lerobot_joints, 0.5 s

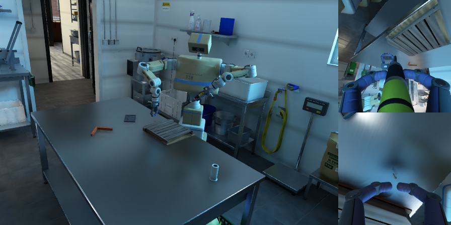R joints 89 43 -111 101 -68 -6 -18, 371 -308 49, 0 1 -100, -97 25 0, 8, tips 0 -13 129, 0 12 130. L joints 107 36 -110 112 -27 14 5, 393 30 262, 6 -75 -66, 98 15 -9, 25, tips 0 22 130, 0 -19 130. Torso joints 499. Base. Camera 2334 156 894, -92 -16 -37, -20 98 7
{"right_j1.pos": 88.7, "right_j2.pos": 42.9, "right_j3.pos": -110.6, "right_j4.pos": 101.0, "right_j5.pos": -67.8, "right_j6.pos": -6.0, "right_j7.pos": -18.5, "right_grip.pos": 6, "right_thumb_x.pos": 0.0, "right_thumb_y.pos": -12.6, "right_thumb_z.pos": 129.4, "right_index_x.pos": 0.0, "right_index_y.pos": 11.6, "right_index_z.pos": 130.2, "left_j1.pos": 106.9, "left_j2.pos": 36.3, "left_j3.pos": -109.7, "left_j4.pos": 111.5, "left_j5.pos": -26.7, "left_j6.pos": 13.7, "left_j7.pos": 4.9, "left_grip.pos": 20, "left_thumb_x.pos": 0.0, "left_thumb_y.pos": 21.9, "left_thumb_z.pos": 129.9, "left_index_x.pos": 0.0, "left_index_y.pos": -19.4, "left_index_z.pos": 130.0, "t1.pos": 498.5, "forward.pos": 0.0, "left.pos": 0.0, "turn_left.pos": 0.0}

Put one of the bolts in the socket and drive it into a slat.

{"right_j1.pos": 83.8, "right_j2.pos": 43.5, "right_j3.pos": -103.9, "right_j4.pos": 99.8, "right_j5.pos": -71.4, "right_j6.pos": -8.8, "right_j7.pos": 25.7, "right_grip.pos": 6, "right_thumb_x.pos": 0.0, "right_thumb_y.pos": -13.1, "right_thumb_z.pos": 129.4, "right_index_x.pos": 0.0, "right_index_y.pos": 11.5, "right_index_z.pos": 130.2, "left_j1.pos": 106.9, "left_j2.pos": 36.3, "left_j3.pos": -109.7, "left_j4.pos": 111.6, "left_j5.pos": -26.7, "left_j6.pos": 13.7, "left_j7.pos": 4.9, "left_grip.pos": 8, "left_thumb_x.pos": 0.0, "left_thumb_y.pos": 1.9, "left_thumb_z.pos": 118.0, "left_index_x.pos": 0.0, "left_index_y.pos": 9.7, "left_index_z.pos": 109.0, "t1.pos": 498.7, "forward.pos": 0.0, "left.pos": 0.0, "turn_left.pos": 0.0}
